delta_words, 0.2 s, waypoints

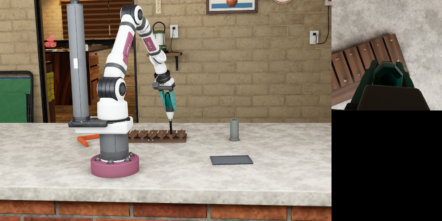R 13 341 1923, 20 93 30, 88 -4 -48, 33. Camera 487, 0 18 98, 100 2 0

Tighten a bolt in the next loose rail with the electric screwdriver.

R down 8 near 1 tipaway 0 close 33
